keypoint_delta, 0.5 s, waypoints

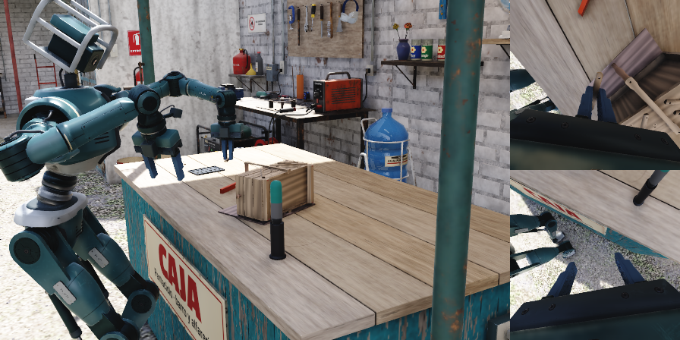R -235 325 1303, 13 94 31, 91 1 -41, 70. L -112 412 1884, -1 100 1, 97 1 -22, 11. Base. Camera 599, -1 24 97, 100 3 0

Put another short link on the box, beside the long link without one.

R500500500 L576472386494499505513500492 B500500500
